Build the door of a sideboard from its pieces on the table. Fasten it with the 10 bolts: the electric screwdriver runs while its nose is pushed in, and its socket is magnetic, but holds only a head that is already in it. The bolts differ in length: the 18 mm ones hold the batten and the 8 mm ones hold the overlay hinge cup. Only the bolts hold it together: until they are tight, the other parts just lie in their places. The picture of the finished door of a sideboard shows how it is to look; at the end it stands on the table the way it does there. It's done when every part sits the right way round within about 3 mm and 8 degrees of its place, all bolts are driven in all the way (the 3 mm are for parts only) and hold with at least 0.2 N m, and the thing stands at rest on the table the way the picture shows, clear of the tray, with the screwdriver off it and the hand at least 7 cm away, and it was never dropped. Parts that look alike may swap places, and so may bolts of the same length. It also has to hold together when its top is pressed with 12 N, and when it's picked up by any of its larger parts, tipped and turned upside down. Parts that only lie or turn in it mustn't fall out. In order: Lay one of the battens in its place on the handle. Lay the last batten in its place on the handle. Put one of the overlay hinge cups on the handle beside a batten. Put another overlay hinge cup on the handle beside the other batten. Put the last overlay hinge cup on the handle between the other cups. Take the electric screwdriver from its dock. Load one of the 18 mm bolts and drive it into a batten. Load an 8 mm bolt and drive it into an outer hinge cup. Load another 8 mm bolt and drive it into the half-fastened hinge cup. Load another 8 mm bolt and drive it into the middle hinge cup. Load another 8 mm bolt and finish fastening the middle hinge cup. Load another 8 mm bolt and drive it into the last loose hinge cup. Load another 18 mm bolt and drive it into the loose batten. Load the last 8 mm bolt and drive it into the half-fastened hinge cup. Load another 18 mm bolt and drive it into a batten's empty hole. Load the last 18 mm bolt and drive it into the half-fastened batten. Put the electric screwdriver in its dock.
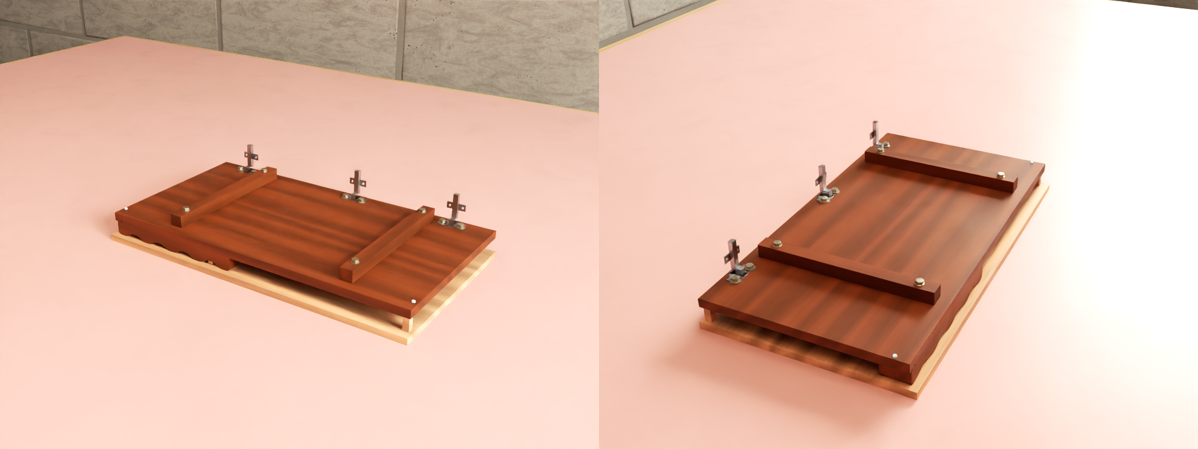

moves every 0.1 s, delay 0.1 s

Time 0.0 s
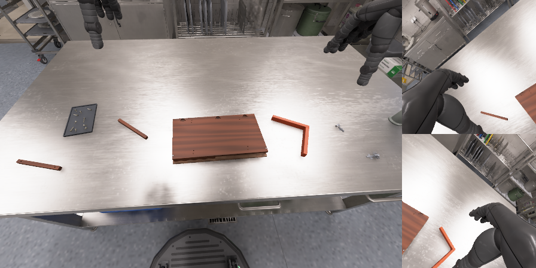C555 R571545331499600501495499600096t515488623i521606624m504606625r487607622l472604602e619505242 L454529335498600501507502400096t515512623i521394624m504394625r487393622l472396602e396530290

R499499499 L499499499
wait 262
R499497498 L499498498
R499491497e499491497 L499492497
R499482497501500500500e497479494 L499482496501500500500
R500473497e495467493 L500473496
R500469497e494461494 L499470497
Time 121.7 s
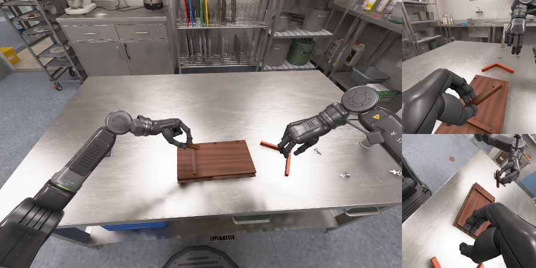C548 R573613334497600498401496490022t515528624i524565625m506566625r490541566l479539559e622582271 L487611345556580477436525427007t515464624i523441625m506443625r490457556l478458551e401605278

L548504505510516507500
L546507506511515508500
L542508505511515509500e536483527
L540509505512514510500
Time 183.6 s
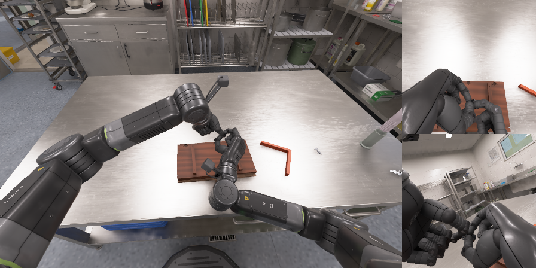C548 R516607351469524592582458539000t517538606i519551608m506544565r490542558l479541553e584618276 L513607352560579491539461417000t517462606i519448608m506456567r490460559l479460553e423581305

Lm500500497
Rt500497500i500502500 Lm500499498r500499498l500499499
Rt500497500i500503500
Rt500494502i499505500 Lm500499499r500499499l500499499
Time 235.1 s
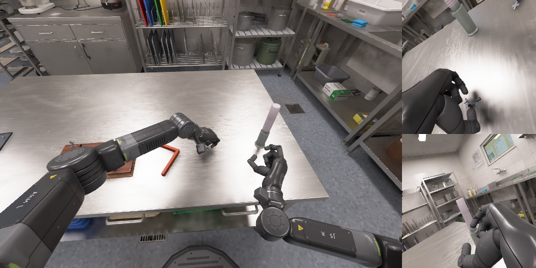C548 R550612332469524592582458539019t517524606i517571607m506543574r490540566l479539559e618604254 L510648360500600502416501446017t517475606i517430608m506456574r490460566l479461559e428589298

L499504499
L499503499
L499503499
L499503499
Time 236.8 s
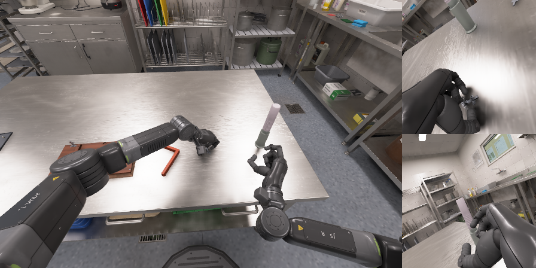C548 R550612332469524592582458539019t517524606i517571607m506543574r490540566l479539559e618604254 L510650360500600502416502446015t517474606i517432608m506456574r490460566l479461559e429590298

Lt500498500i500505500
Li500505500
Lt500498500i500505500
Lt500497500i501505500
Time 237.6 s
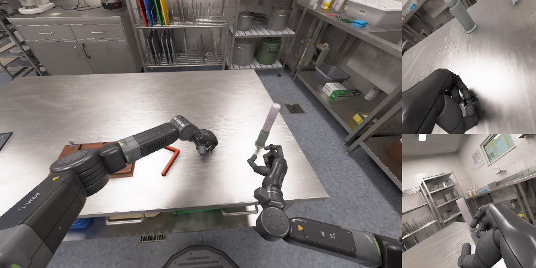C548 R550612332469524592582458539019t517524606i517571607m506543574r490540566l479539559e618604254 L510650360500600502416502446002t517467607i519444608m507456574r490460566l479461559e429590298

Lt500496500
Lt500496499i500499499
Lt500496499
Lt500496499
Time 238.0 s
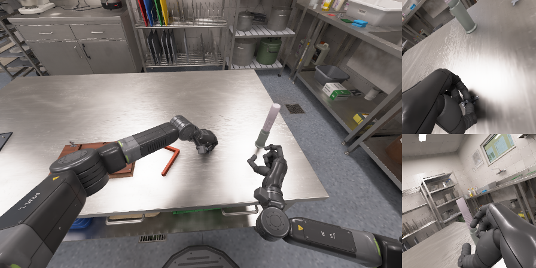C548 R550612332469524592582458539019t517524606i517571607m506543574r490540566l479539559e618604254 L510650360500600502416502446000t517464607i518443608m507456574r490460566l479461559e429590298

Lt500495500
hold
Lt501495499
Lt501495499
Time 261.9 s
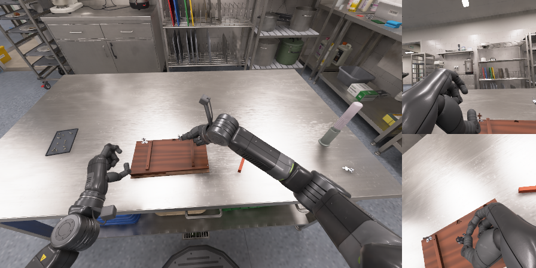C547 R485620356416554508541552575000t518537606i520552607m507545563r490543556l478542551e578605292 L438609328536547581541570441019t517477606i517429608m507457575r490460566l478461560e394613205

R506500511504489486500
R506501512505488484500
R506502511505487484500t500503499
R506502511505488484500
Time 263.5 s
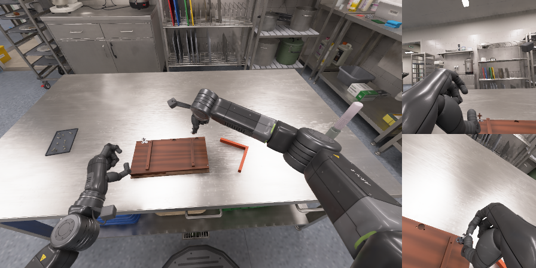C548 R493628370487599493504508600000t518537606i520552607m507545564r490543556l478542551e567584309 L437612324534547582542570442019t517477606i517429608m507457575r490460566l478461560e396615201

R502515505503494492500
R501519503502497495500
R502519501
R502515499
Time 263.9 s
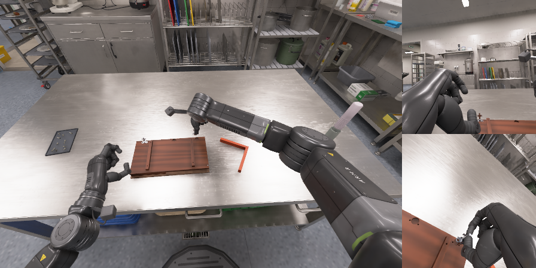C548 R494633372499600496497504600000t518537606i520552607m507545564r490543556l478542551e564584309 L437612324534547582542570442019t517477606i517429608m507457575r490460566l478461560e396615201

R501509499
hold
hold
hold
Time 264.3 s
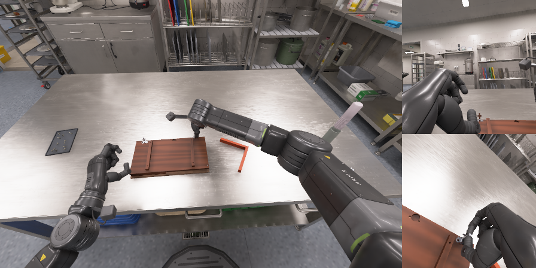C547 R496636374499600496499504600000t518537606i520552607m507545564r490543556l478542551e564584309 L438609327536547581541570441019t517477606i517429608m507457575r490460566l478461560e394613205

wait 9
Rt501503499
hold
hold
hold
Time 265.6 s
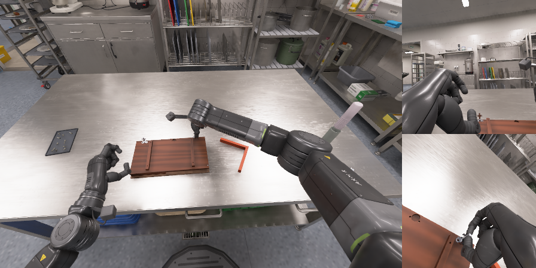C548 R494638372499600496497504600000t518537606i520552607m507545564r490543556l478542551e564586309 L437612324534547582542570442019t517477606i517429608m507457575r490460566l478461560e396615201

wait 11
R501500500500499500500
R502501500500497500500
R502501500500496500500
R502501500500496500500
R502501500500495501500
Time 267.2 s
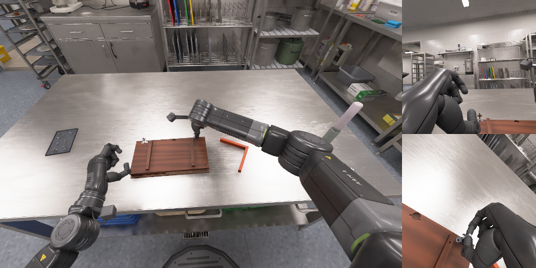C548 R495638372500600496494504600000t518537606i520552607m507545564r490543556l478542551e565586308 L437612324534547582542570442019t517477606i517429608m507457575r490460566l478461560e396615201

R503502500500495501500
R503502500500496500500
R501502500500496500500
R501503500
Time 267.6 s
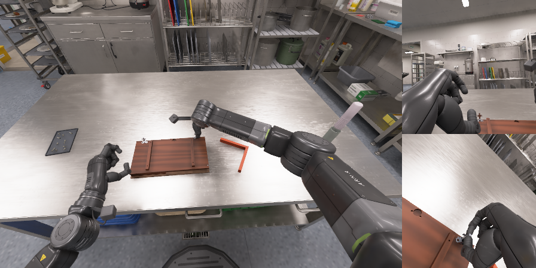C548 R495639372500600496487504599000t518537606i520552607m507545564r490543556l478542551e566586308 L437612324534547582542570442019t517477606i517429608m507457575r490460566l478461560e396615201

R501503500
R501502500
R501502499500499500500
R501502499
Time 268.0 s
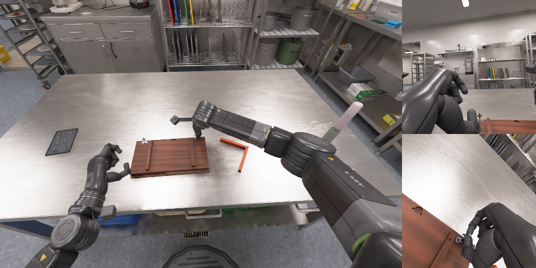C548 R495641373500600496485504599000t518537606i520552607m507545564r490543556l478542551e566587308 L437612324534547582542570442019t517477606i517429608m507457575r490460566l478461560e396615201

R501499500500500500500
hold
hold
hold
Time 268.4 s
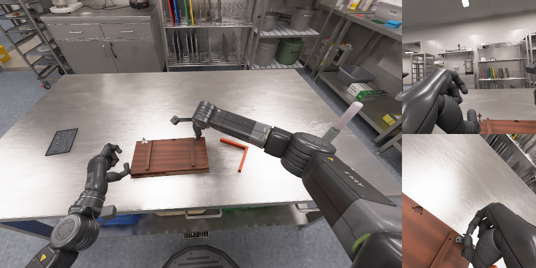C547 R497638375500600496487504599000t518537606i520552607m507545564r490543556l478542551e567585308 L438609327536547581541570441019t517477606i517429608m507457575r490460566l478461560e394613205

hold
hold
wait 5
R501500500
R501500502499500499500
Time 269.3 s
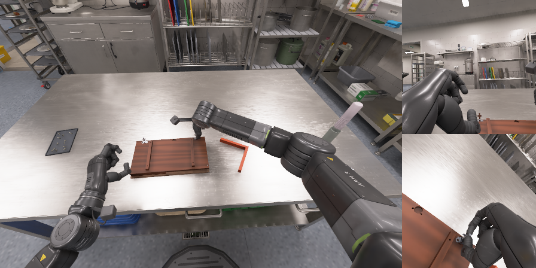C548 R495641373500600496485504599000t518537606i520552607m507545564r490543556l478542551e566587308 L437612324534547582542570442019t517477606i517429608m507457575r490460566l478461560e396615201

R501501502498500499500
R501500502
R501500501500500500500
R501499501502500500500
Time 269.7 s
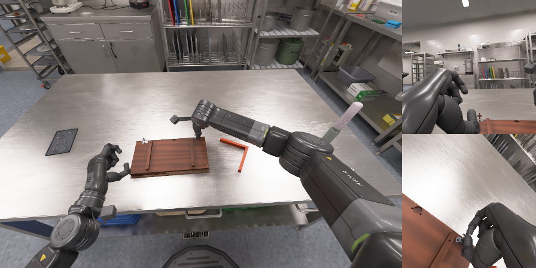C548 R495641373501600494485506599000t518537606i520552607m507545564r490543556l478542551e565586308 L437612324534547582542570442019t517477606i517429608m507457575r490460566l478461560e396615201

R501500500504500500500t500504498
R501500499506500501500
R502500498507500501500
R502501497508500501500t501504498
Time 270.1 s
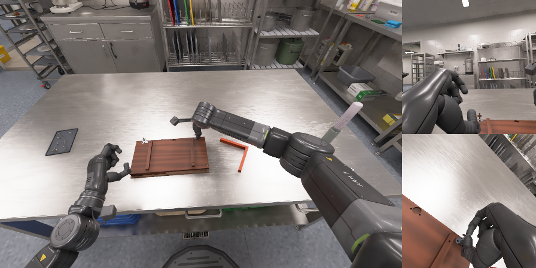C548 R495641374501600499485501599000t518537606i520552607m507545564r490543556l478542551e566587308 L437612324534547582542570442019t517477606i517429608m507457575r490460566l478461560e396615201

R501501497508501500500
R501501497508502500500
R501500498506505500500
R501501498503508501500
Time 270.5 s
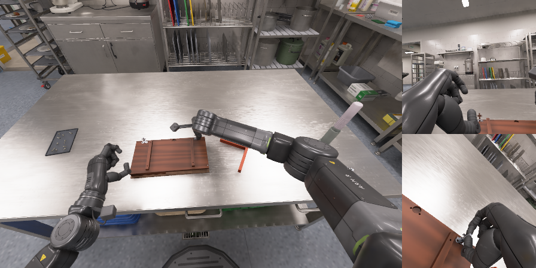C547 R497639375500599511489489599000t518537606i520552607m507545564r490543556l478542551e569588306 L438609327536547581541570441019t517477606i517429608m507457575r490460566l478461560e394613205

R501501498500510500500
R501501499500510500500
R501500500500505500500
R501500500500498500500
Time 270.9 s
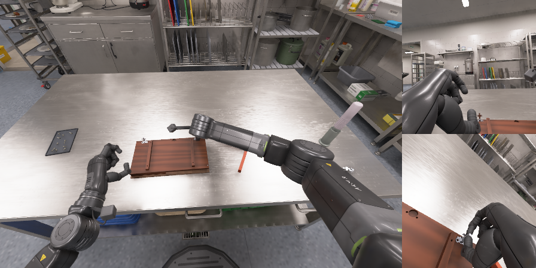C547 R498639374501599512500488599000t518537606i520552607m507545564r490543556l478542551e567589306 L438609327536547581541570441019t517477606i517429608m507457575r490460566l478461560e394613205

R501500500500495500500
hold
hold
hold
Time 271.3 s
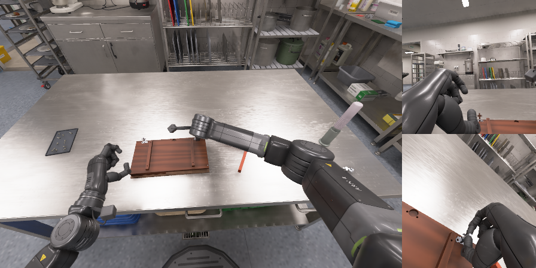C547 R498639374501599512497488599000t518537606i520552607m507545564r490543556l478542551e568589306 L438609327536547581541570441019t517477606i517429608m507457575r490460566l478461560e394613205

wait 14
Rt500503499i500497498
Rt500501499i500499499
Rt500499500i500501500
Ri500501500
Rt500498500i500502500
Rt500497500i500503500
Rt500494500i500506500m500500501r500500501l500500501
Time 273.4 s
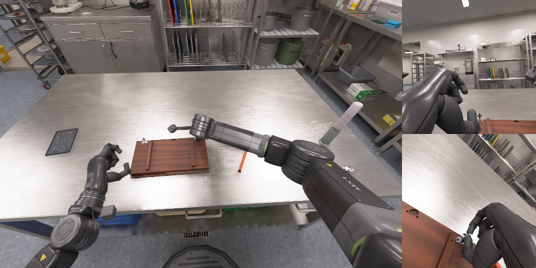C548 R496642373501599512495488599000t518535606i519553607m507545564r490543556l478542551e567591306 L437612324534547582542570442019t517477606i517429608m507457575r490460566l478461560e396615201

Rt500495501i499508501m500499505r500498503l500498504
Rt500498500m500500506r500499503l500499503
Rt500501500m500500506r500498506l501498505
Ri499501500m499500506l501500503
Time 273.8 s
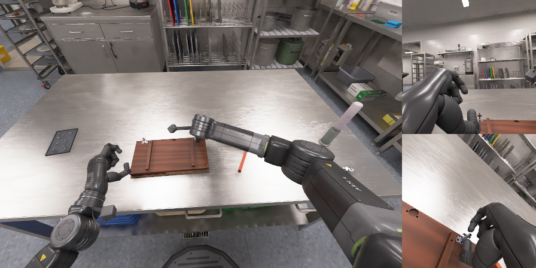C548 R496642373501599512495488599007t518530606i519561608m507544568r490542559l478540554e567591306 L437612324534547582542570442019t517477606i517429608m507457575r490460566l478461560e396615201

Rr500500504
Rr500500502l500500502
Rr500500502l500499502
Rm500500501
Rr500500502
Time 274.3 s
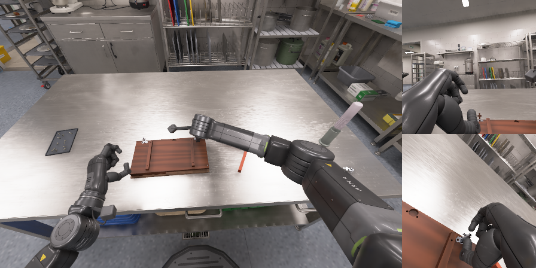C548 R496642373501599512495488599006t518532606i518562608m506544574r490541566l478539559e567591306 L437612324534547582542570442019t517477606i517429608m507457575r490460566l478461560e396615201

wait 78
R501497500t499495501i499505500
R500490500t499492501i499507500
R501481500t499493500
R502473500
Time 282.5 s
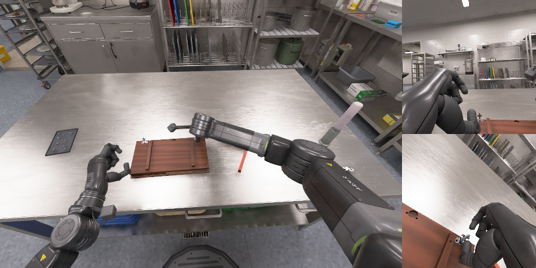C548 R496640373500599512495488599014t517526607i517567608m506544574r490541566l478539559e567591306 L437612324534547582542570442019t517477606i517429608m507457575r490460566l478461560e396615201

R510471498498501502500
R526476495494504505500
R543485492490506508500e539493493
R554495491488507509500
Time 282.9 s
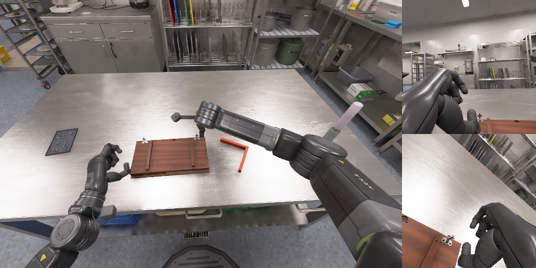C548 R502630371497600508499492600017t517524606i517569608m506544574r490541566l478539559e572587306 L437612324534547582542570442019t517477606i517429608m507457575r490460566l478461560e396615201

R559500489489508509500
R560504488490509509500
R558504487491509508500
R557504487492509507500e543495475
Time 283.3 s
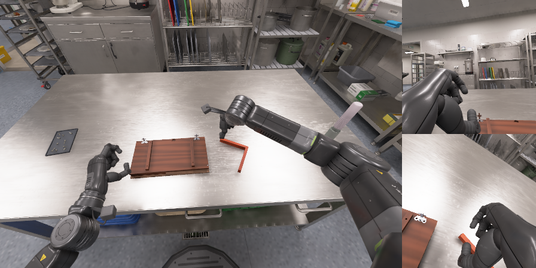C547 R525628368485599495512507599017t517524606i517569608m506544574r490541566l478539559e591585300 L438609327536547581541570441019t517477606i517429608m507457575r490460566l478461560e394613205

R558504486493508506500
R558504487494508505500
R558505487495508504500
R557505487496509503500
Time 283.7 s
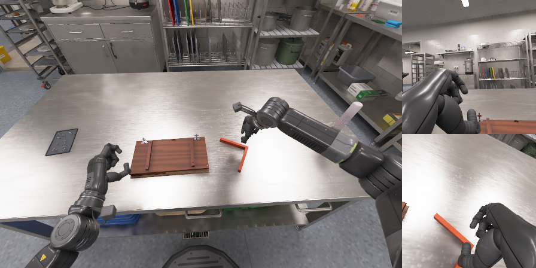C547 R547630363476596489522517596017t517524606i517569608m506544574r490541566l478539559e607583289 L438609327536547581541570441019t517477606i517429608m507457575r490460566l478461560e394613205

R557506486497508502500
R557507487498508501500
R557507486499507500500e527484470
R557504485499507499500
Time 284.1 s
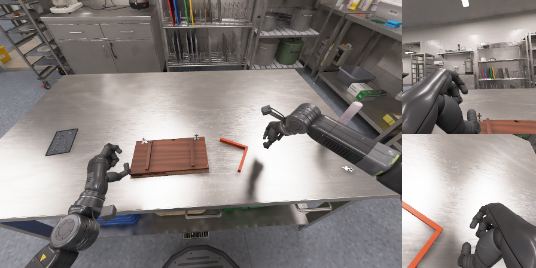C547 R570633357472595488532521592017t517524606i517569608m506544574r490541566l478539559e619580276 L438609327536547581541570441019t517477606i517429608m507457575r490460566l478461560e394613205

R556503484499507498500
R557503485500507498500
R555504485501506497500
R555503485501505496500
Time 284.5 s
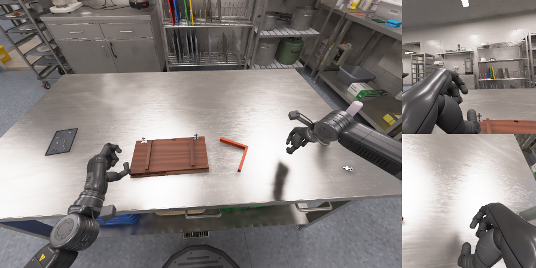C547 R592634350473596491541520589017t517524606i517569608m506544574r490541566l478539559e628572264 L438609327536547581541570441019t517477606i517429608m507457575r490460566l478461560e393612205

R555502485501504495500
R555501484502504494500
R554501483502504494500
R554500483503503493500
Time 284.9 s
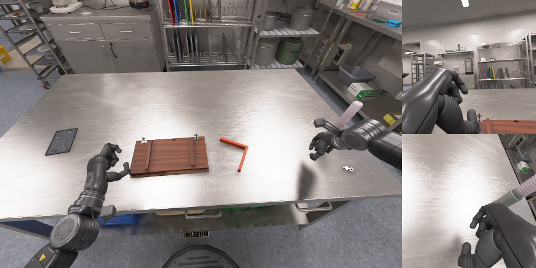C547 R614635344479598494547515587017t517524606i517569608m506544574r490541566l478539559e633565254 L438609327535547581541570441019t517477606i517429608m507457575r490460566l478461560e393613205

R554499485503502492500
R554499486503501491500
R551500487503500491500
R545500489503499492500
